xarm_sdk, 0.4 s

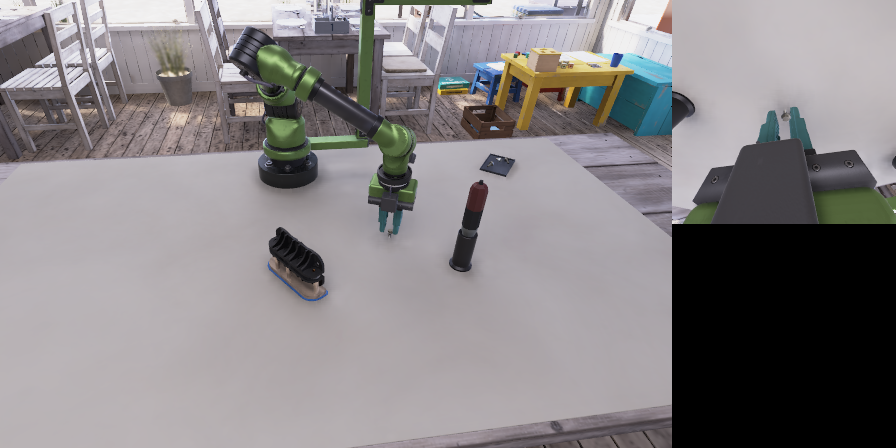R 341 215 45, -10 5 -99, -42 -91 0, 19. Camera 1067 -12 604, -80 11 -60, 13 99 1
arm.set_servo_cartesian([340.9, 214.7, 45.1, -179.9, 6.3, -24.5])
arm.set_gripper_position(173)

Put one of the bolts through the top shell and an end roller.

arm.set_servo_cartesian([341.3, 214.4, 43.1, -179.8, 6.4, -24.5])
